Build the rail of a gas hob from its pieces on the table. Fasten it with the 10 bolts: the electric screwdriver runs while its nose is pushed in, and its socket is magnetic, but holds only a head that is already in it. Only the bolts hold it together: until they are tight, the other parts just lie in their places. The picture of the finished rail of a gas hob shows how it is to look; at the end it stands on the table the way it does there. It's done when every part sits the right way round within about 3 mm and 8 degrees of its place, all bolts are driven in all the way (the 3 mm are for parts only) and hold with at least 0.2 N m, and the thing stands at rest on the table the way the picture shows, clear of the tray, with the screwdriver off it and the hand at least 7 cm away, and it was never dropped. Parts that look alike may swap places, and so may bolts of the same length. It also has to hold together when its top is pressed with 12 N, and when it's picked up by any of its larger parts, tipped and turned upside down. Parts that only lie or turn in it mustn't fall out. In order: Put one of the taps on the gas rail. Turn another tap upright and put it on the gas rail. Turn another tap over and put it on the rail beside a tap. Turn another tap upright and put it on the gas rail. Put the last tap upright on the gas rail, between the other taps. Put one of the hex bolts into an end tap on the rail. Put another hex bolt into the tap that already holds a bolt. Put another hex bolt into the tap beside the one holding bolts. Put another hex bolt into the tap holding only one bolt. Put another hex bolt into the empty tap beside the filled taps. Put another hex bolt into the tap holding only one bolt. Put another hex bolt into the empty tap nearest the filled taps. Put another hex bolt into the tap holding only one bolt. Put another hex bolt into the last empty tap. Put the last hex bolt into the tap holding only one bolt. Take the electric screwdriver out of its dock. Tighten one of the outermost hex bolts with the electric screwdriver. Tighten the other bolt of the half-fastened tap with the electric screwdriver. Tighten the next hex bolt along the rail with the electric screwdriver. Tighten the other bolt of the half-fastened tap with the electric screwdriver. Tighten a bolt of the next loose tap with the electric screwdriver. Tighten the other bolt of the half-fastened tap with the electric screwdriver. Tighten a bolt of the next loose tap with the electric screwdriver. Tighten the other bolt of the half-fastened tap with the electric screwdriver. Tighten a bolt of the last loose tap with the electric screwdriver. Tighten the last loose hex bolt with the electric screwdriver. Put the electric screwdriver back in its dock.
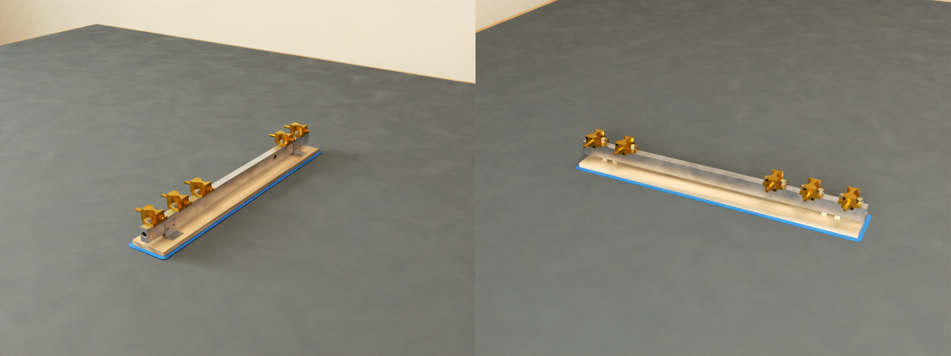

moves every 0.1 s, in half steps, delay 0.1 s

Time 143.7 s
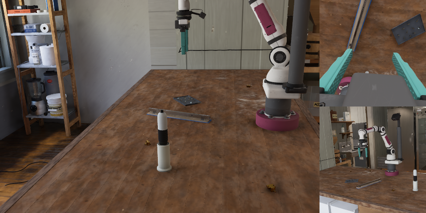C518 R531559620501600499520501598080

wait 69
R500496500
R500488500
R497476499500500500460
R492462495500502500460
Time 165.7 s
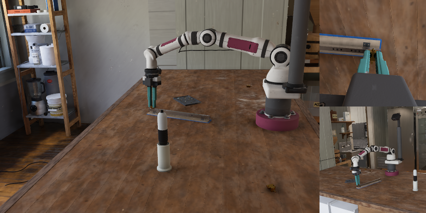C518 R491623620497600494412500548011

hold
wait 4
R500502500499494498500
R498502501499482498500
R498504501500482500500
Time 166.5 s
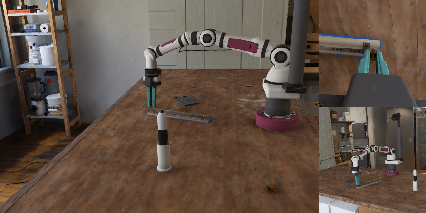C518 R491623620498600493411501546011

R497504499501502502500
R497504499501522502500
R499504498500532500500
R499504498498524501500
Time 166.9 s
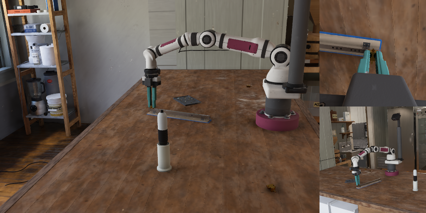C518 R491623620498600494411501546011

R497502499498500501500
R497502499500478500500
R497504499500468500500
R497504499500476500500
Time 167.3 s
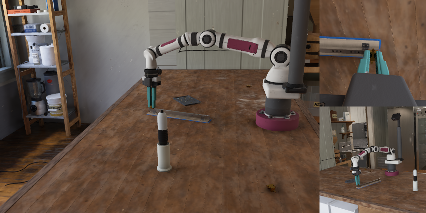C518 R491623620498600493413501549011

R496504498501500502500
R498502497501520502500
R498502494502528499500
R500504496505520497500
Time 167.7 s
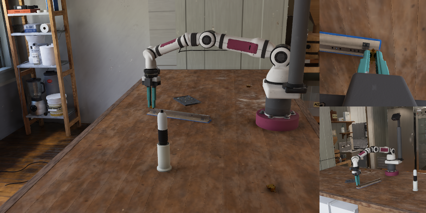C518 R491623620498600494411501546011

R501504497507502496500
R501504497507490496500
R502506499505490497500
R500506500505494497500
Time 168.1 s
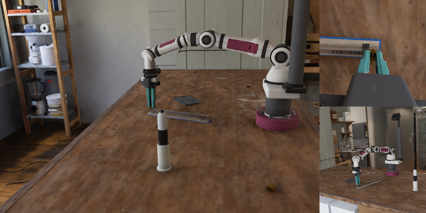C518 R491623620500600499413501550011

hold
hold
hold
hold
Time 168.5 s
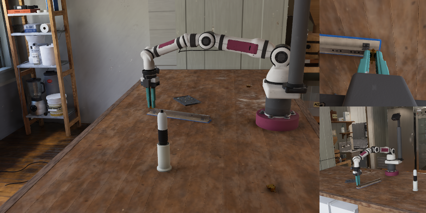C518 R491623620501600501412501548011

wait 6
R500506500503500498500
R499504503510498496500
R501504502511488495500
R501504502510478496500
R501504502505492497500
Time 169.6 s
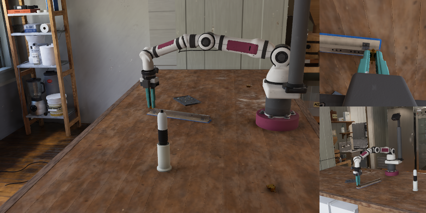C518 R491623620504600506411500545011

R501504502503516498500
R502504503502530499500
R501504502500530500500
R502504503500510500500
